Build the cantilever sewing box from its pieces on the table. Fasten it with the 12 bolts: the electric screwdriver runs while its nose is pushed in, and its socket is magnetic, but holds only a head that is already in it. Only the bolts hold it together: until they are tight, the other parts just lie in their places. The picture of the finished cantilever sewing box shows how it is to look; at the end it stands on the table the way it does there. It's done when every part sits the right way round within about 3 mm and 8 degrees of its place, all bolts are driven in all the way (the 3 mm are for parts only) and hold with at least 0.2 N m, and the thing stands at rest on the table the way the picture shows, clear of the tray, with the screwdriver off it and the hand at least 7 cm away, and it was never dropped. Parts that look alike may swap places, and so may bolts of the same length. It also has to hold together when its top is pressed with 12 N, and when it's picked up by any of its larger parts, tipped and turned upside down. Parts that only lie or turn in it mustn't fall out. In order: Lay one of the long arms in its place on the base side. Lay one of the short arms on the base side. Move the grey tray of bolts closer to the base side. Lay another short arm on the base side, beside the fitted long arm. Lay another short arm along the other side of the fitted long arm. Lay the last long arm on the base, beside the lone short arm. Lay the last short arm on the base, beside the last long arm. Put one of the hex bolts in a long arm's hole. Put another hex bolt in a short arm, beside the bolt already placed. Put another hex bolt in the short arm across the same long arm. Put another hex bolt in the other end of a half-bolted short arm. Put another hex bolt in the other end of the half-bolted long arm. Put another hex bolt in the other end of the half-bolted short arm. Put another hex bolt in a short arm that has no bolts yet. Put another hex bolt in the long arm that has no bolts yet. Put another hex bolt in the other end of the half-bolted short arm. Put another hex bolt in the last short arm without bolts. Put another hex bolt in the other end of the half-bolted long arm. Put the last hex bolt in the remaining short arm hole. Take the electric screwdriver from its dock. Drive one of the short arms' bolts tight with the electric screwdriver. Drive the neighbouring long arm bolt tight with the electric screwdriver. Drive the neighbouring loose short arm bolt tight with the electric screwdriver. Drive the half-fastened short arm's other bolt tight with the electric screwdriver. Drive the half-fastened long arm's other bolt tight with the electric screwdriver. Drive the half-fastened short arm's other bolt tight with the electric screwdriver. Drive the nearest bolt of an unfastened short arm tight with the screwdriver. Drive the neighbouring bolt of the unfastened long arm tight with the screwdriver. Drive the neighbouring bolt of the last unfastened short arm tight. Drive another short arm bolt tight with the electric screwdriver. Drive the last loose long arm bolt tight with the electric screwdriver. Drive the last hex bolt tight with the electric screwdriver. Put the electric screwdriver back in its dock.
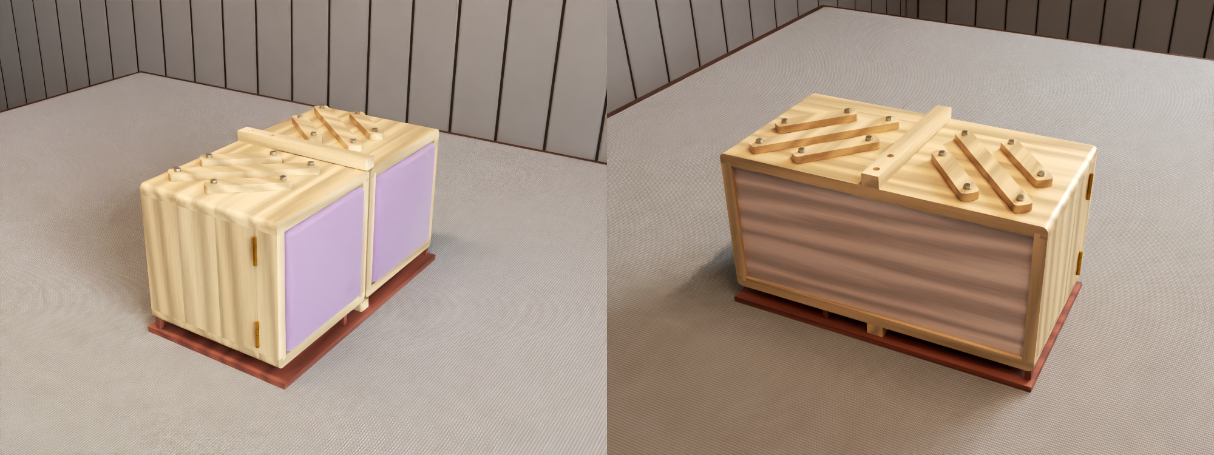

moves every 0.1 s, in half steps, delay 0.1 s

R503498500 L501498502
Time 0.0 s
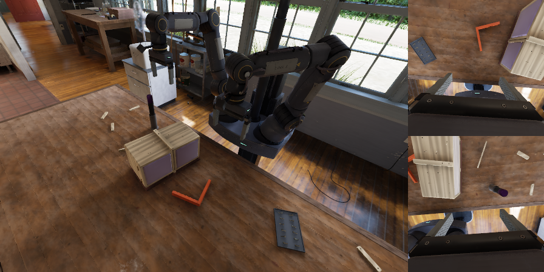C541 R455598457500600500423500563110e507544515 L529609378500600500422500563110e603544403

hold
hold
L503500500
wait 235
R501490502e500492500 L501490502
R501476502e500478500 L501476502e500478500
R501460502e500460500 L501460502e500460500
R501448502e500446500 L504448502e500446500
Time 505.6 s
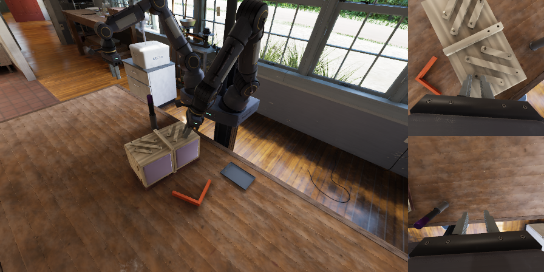C541 R381615493500600500422500563036e438530542 L485641408463593494483500599020e544526442

L516450500504480505500
L531438499509464508500e551476546
L547440499513450512500
L555450496516442515500
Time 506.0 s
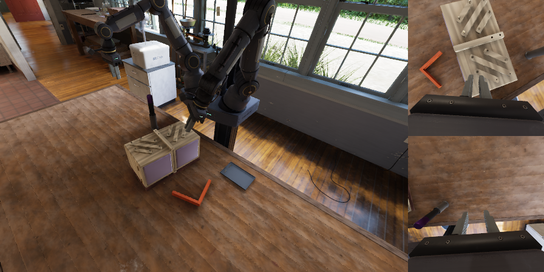C541 R381615494500600500422500563036e438530542 L489631407461592491466494594013e551523449

L561456497517438517500
L560456498519440518500
L558462502520442520500
L558470502523442520500
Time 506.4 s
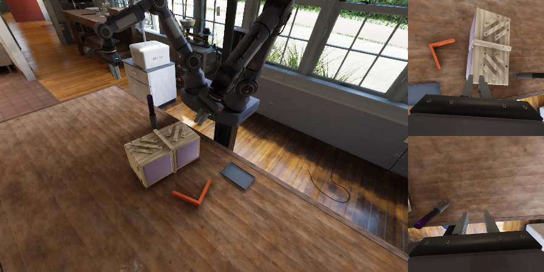C541 R381615494500600500422500563036e438530542 L502621407454587484429474565013e577522456

L554482501523444520500
L551490498523444520500
L551500498524444521500
L550510499525444523500
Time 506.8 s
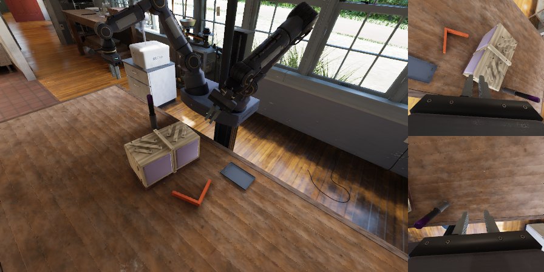C541 R381615493500600500422500563036e438530542 L512619407449583479416457532013e595528456

L548520500525444526500
L545528500525446526500
L543534500527446524500
L540538500528448526500
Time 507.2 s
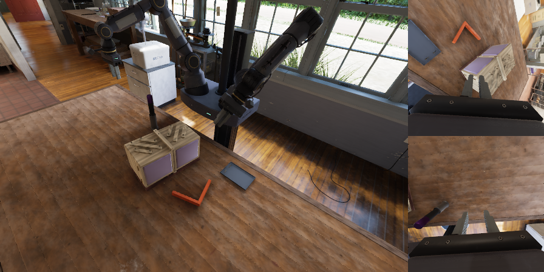C541 R381615493500600500422500563036e438531541 L522625406443578472423438484013e604532462

L538544498528448529500
L537550497529450530500
L537554497529452530500
L537558500532452530500
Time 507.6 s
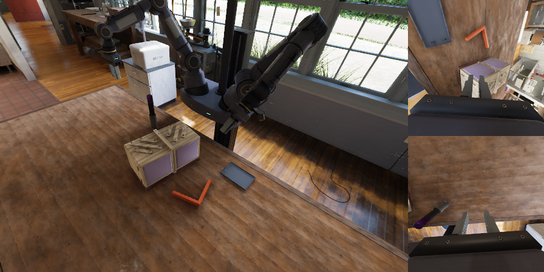C541 R381615493500600500422500563036e438530541 L530635405438571467450432446013e613540458

L540560500533452532500
L540562500533454532500
L537564500535454533500
L536564498535456533500
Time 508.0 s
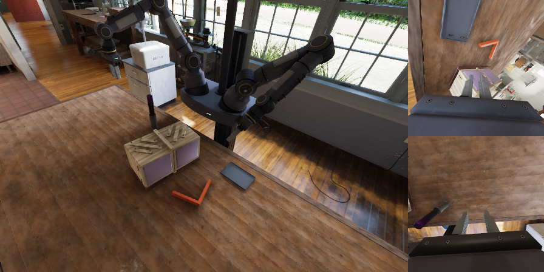C541 R381615493500600500422500563036e438530541 L536646405434565463483439423013e625553455

L534562499536456535500
L535562501536458535500
L535560501536460535500
L536564498537460536500
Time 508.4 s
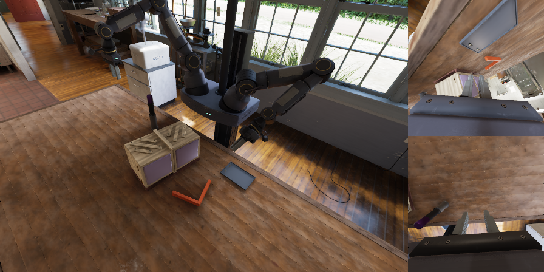C541 R381614493500600500422500563036e438531541 L543659405431558458522461410013e638577460

L534564499537462536500
L530560500533468535500
L524554500525476526500
L514544501516486515500
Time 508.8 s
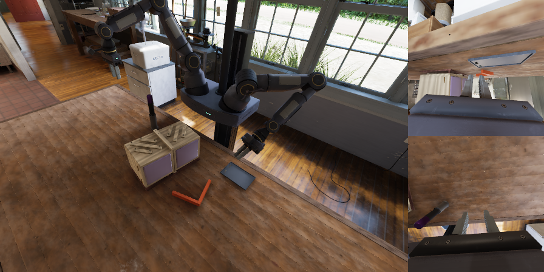C541 R381614493500600500422500563036e438531541 L550674404428551453552496415013e644600472

L506526500507494508500
L501510502
hold
hold
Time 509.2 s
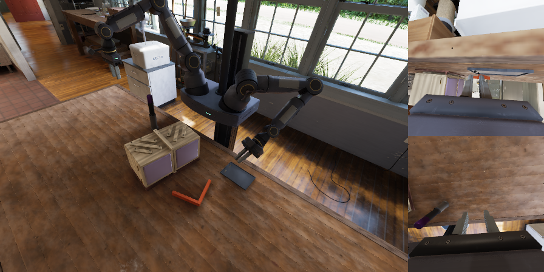C541 R381615493500600500422500563036e438530541 L551677405427549453555500416013e644604473

hold
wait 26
L490500495
L478502487
L470502484502498499500
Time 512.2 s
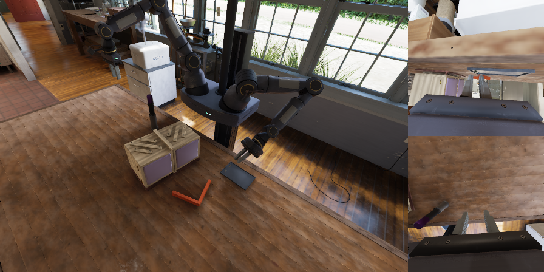C541 R381614493500600500422500563036e438530541 L550677404427550453555500416013e644604472

L471502483
L478504487
L486508491
L490510495
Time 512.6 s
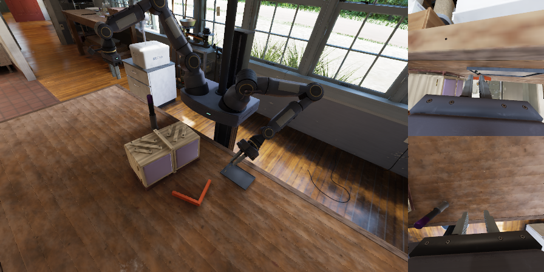C541 R381615493500600500422500563036e438530541 L544679400428550452555501417013e643610465

L492512497
L495510497
L496504498
hold
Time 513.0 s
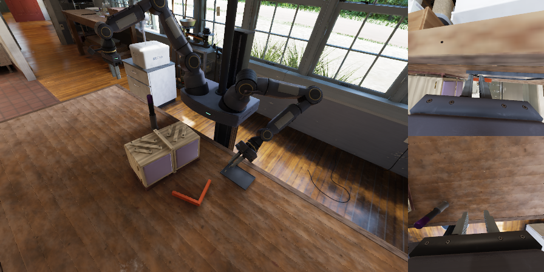C541 R381614493500600500422500563036e438530541 L543681400428550453555501417013e643612464

hold
L500500500
hold
L500498500
L502496499
L503496497
L506498498
